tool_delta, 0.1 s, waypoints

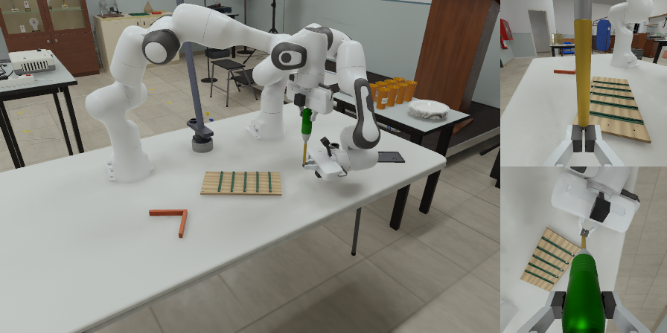R 200 472 1197, -1 100 0, 55 0 -83, 36. L 213 676 1202, -97 0 -23, -23 0 97, 2. Camera 786, 0 49 87, 100 0 0

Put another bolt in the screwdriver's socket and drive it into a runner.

R500500501500500500464 L500500499500500500503
